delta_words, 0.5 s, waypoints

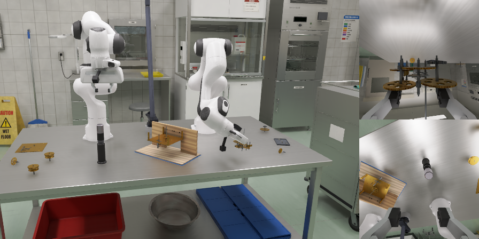R -363 277 1538, 3 100 3, -100 3 7, 53. L 334 558 1656, 72 60 35, -42 -1 91, 52. Camera 663, 0 26 96, 100 -2 0

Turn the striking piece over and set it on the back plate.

R right 121 down 40 away 32 tipaway 7 ccw 11 tipright 19 open 1 L left 25 up 87 away 37 tipaway 20 ccw 27 tipleft 10 close 10
